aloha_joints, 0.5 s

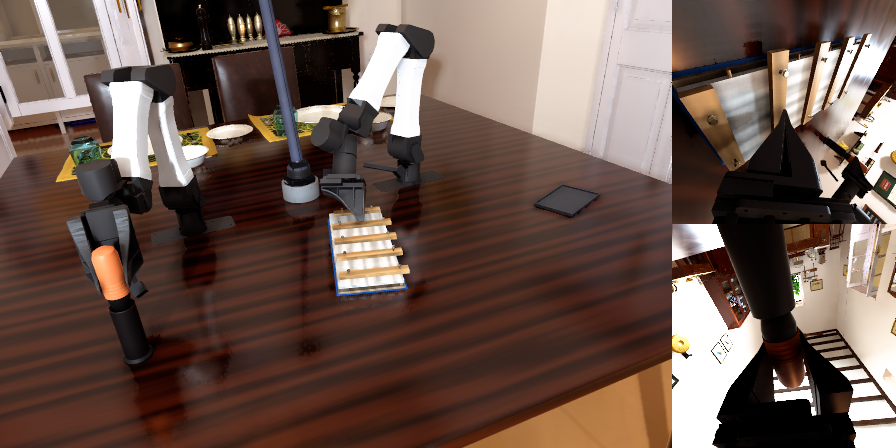R joints -29 5 144 -60 61 1, 488 -440 146, 100 0 1, 0 100 1, 37. L joints 68 -8 145 7 115 -60, 269 62 39, 58 -33 -74, 64 -37 67, 0. Camera 1188 -324 542, -84 29 -46, 36 93 -7
[1.190, -0.136, 2.538, 0.125, 1.999, -1.042, 0.00, -0.498, 0.084, 2.521, -1.042, 1.071, 0.009, 0.49]

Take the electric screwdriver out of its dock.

[1.190, -0.136, 2.537, 0.125, 1.999, -1.042, 0.01, -0.498, 0.084, 2.521, -1.042, 1.071, 0.009, 0.36]
